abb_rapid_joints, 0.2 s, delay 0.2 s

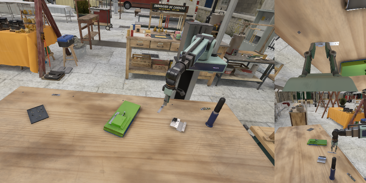R joints 37 78 36 36 0 -77 -96, 468 -311 59, 0 0 -100, 87 -50 1, 31. Torso joints 670. Base. Camera 1265 -551 686, -82 2 -57, -3 100 8
MoveAbsJ [36.5,77.6,35.6,35.6,-0.2,-77.1,-96.5], vmax, fine, tool0;
g_MoveTo 31.1;
Set_torso [670.0];
Set_base [0.0,0.0,0.0];

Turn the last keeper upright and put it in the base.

MoveAbsJ [37.7,75.4,38.7,38.6,-0.2,-75.0,-97.7], vmax, fine, tool0;
Set_base [0.0,-0.1,0.0];
